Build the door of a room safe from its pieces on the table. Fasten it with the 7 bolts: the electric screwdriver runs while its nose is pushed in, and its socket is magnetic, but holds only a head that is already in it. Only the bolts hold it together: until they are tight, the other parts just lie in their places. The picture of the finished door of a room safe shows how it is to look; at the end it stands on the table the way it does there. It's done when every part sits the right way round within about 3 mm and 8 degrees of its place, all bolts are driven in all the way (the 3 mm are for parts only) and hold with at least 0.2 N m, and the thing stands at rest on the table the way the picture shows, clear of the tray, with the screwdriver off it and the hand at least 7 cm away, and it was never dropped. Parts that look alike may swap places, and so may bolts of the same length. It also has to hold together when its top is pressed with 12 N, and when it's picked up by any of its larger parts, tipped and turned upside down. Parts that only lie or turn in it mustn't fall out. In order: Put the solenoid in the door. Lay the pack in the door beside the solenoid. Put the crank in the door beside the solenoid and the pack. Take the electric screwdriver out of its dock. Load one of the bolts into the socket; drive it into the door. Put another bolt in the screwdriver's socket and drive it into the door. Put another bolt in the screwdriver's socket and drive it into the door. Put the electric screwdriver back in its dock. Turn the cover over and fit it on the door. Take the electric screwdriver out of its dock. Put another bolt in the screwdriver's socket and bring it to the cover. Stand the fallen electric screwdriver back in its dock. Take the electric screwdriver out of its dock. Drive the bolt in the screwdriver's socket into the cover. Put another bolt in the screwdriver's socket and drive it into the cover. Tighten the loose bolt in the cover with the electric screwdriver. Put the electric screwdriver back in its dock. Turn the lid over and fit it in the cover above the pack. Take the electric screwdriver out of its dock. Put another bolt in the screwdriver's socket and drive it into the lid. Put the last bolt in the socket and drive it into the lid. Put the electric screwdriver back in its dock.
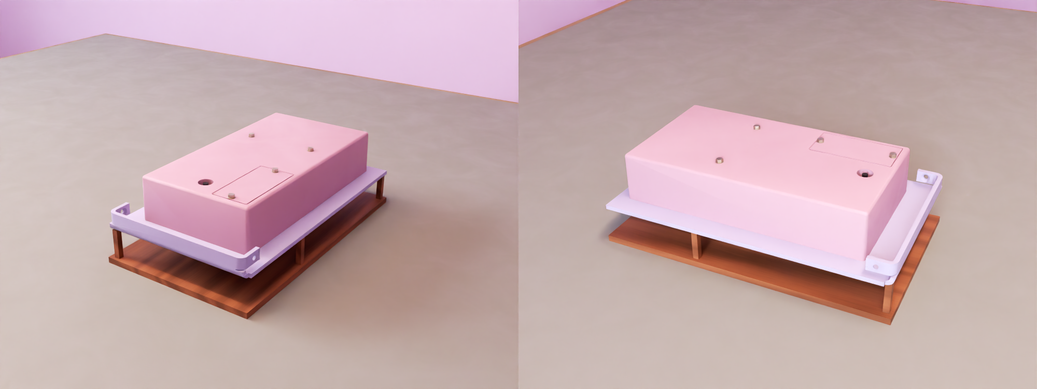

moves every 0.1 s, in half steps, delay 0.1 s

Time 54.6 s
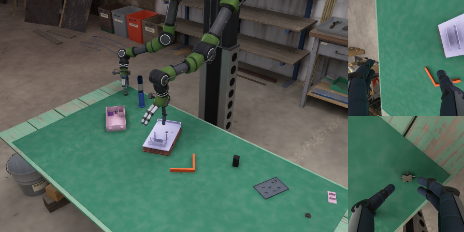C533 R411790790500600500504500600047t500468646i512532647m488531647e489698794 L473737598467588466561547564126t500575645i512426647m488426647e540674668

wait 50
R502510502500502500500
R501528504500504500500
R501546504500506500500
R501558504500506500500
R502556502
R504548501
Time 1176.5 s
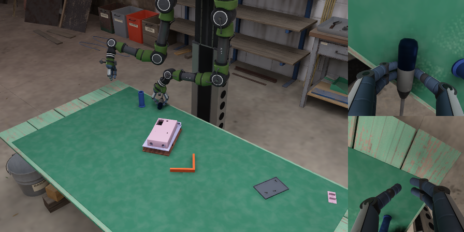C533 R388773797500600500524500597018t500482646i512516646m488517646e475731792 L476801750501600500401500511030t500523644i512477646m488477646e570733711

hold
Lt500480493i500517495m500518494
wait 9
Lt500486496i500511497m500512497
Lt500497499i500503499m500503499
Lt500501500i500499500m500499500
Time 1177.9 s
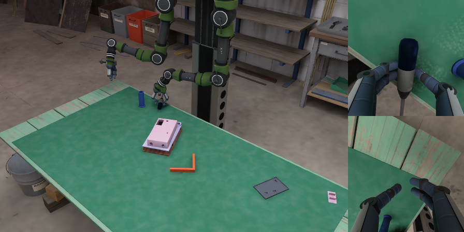C533 R388773797500600500524500597018t500482646i512516646m488517646e475731792 L476801750501600500401500511031t500525645i512477646m488477646e570733711

Lt500502500i500498500m500498500
Lt500503500i500497500m500497500
hold
hold
Lt500501500i500498500m500498500
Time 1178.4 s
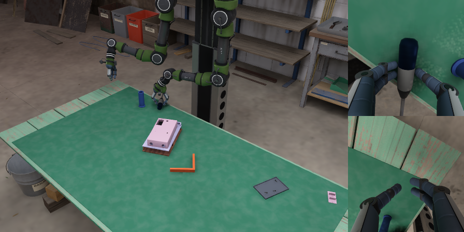C533 R388773797500600500524500597018t500482646i512516646m488517646e475731792 L476800750500600500401500511038t500528645i512473646m488473646e570733711

Lt500501500
hold
hold
L502496500
L502492500
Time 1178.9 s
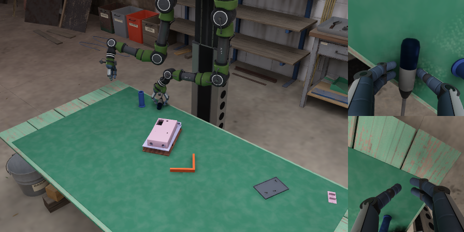C533 R388773797500600500524500597018t500482646i512516646m488517646e475731792 L476801750500600500401500511041t500530645i512472646m488472646e570733711

hold
hold
hold
Lt500499500i500501500m500501500
Lt500491500i500510500m500510500
Lt500489500i500511500m500511500
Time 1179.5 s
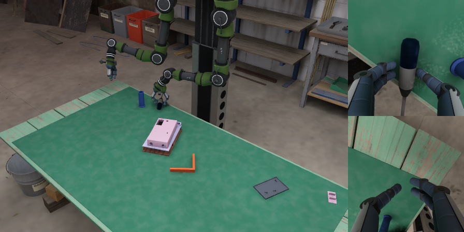C533 R388773797500600500524500597018t500482646i512516646m488517646e475731792 L476800750500600500401500511040t500529645i512472646m488472646e570733711

Lt500499500i500501500m500501500
Lt500493497i500503498m500503498
Lt500484493i500510495m500510495
Lt500481492i500513495m500513495
Lt500480493i500517495m500517495
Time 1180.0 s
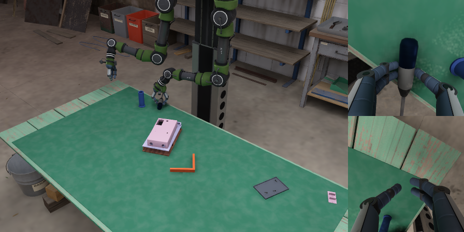C533 R388774797500600500524500597018t500482646i512516646m488517646e475731792 L475800750500600500401500511030t500523644i512477646m488477646e570733711

hold
hold
Lm500517494
Li500517494
hold
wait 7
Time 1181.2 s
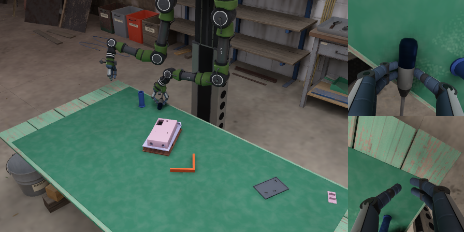C533 R388773797500600500524500597018t500482646i512516646m488517646e475731792 L476800750500600500401500511029t500523644i512477646m488477646e570733711

hold
hold
hold
Lt500482494m500517494
hold
hold
hold
Li500517494
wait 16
Li500518494
hold
hold
hold
Lm500517494
hold
hold
hold
hold
hold
hold
hold
hold
hold
Lt500482495
hold
Lt500482494
hold
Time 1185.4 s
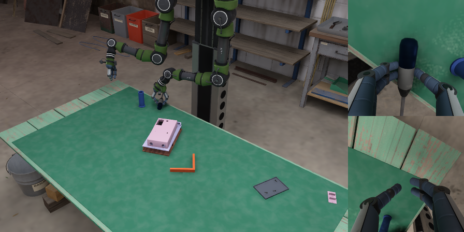C533 R388773797500600500524500597018t500482646i512516646m488517646e475731792 L476800750500600500401500511029t500524645i512478646m488478646e570733711

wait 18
Lt500484495i500515495m500514495
Lt500493498i500506498m500506498
Lt500501500i500499500m500499500
Lt500502500i500498500m500498500
Lt500503500i500497500m500497500
Lt500503500i500497500m500497500
hold
hold
hold
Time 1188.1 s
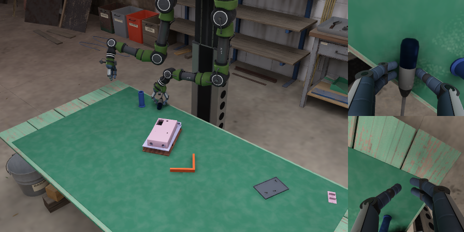C533 R388773797500600500524500597018t500482646i512516646m488517646e475731792 L476800750501600500401500511039t500529645i512474646m488474646e570733711

hold
hold
L502500500
L502504500
hold
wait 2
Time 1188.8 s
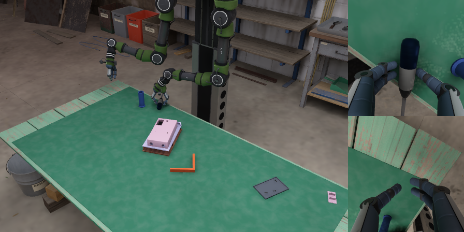C533 R388773797500600500524500597018t500482646i512516646m488517646e475731792 L475800750501600500401500511039t500529645i512473646m488473646e570733711

Lt500499500i500502500m500502500
Lt500490500i500510500m500510500
Lt500489500i500505500
Lt500502500i500505500m500504500
L504500499t500494498i500505498m500504498
Lt500485494i500511496m500510496
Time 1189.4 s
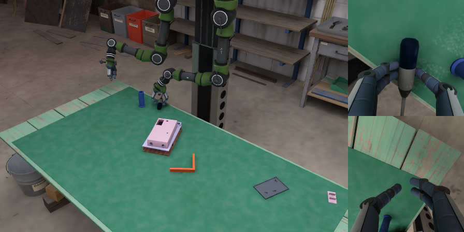C533 R388773797500600500524500597018t500482646i512516646m488517646e475731792 L476800750501600500401500511032t500528646i512479647m488479647e570733711

Lt500476491i500515495m500515495
Li500515495m500515495
Li500516495m500516495
Li500517494m500516494
hold
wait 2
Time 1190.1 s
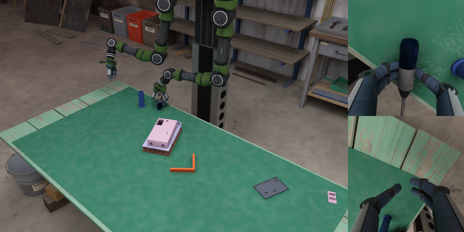C533 R388773797500600500524500597018t500482646i512516646m488517646e475731792 L476800750500600500401500511029t500525644i512479646m488479646e570733711

hold
hold
hold
hold
hold
hold
hold
hold
hold
hold
hold
hold
Lt500479493
hold
hold
hold
hold
hold
hold
hold
hold
hold
hold
hold
hold
hold
hold
Lm500517494
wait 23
Lt500480493
hold
hold
hold
hold
hold
Li500518493
hold
hold
hold
hold
hold
hold
hold
Lt500480494
hold
L502494500
L502482500t500479493i500517494
L501466496
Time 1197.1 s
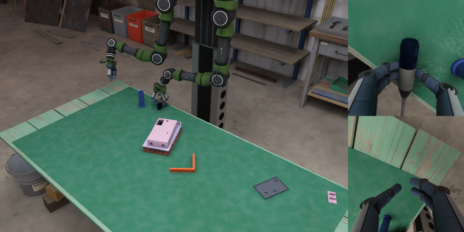C533 R388773797500600500524500597018t500482646i512516646m488517646e475731792 L476800750501600500401501511029t500525645i512479646m488479646e570733711

L498454489
L495448481
L489454470
L485462459
L480472450
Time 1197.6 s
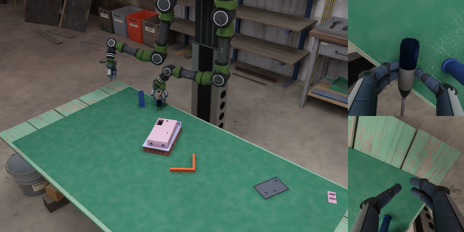C533 R388773797500600500524500597018t500482646i512516646m488517646e475731792 L474792746500600500401500511029t500525645i512479646m488479646e571733711

L479480447
L480486450
L485490459
hold
hold
